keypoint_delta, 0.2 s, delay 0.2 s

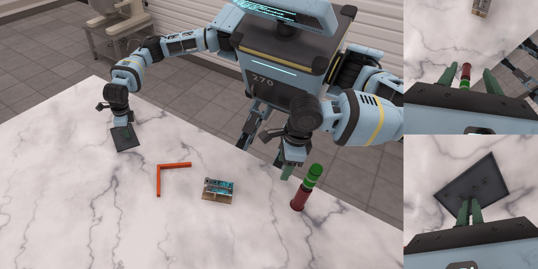R -309 772 765, 0 100 0, -9 0 100, 8. L 246 599 460, -1 100 0, 14 0 99, 60. Base. Camera 798, 1 71 70, 100 -1 0

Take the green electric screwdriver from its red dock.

R500498500500501495499501504 L572447490498499502503501501
